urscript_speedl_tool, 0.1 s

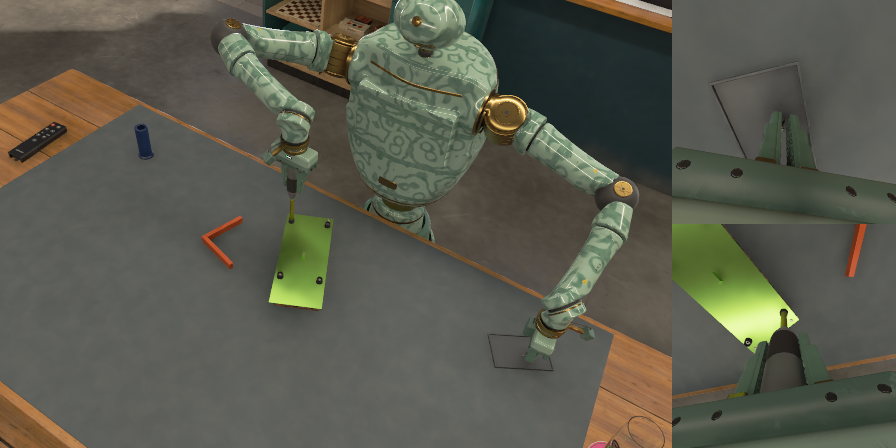R -21 959 1069, 1 100 1, -85 0 52, 33. L 590 1147 713, 0 100 0, -45 0 -89, 8. Base. Camera 1930, 7 71 70, 100 -9 0

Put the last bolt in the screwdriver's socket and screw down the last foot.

speedl(in_tool([0.000, 0.000, 0.000, 0.00, 0.00, 0.00]), a=5) # right
rq_move(201) # right
speedl(in_tool([0.002, 0.001, 0.016, 0.00, 0.00, 0.00]), a=5) # left
rq_move(234) # left
set_base([0.000, 0.000, 0.00])
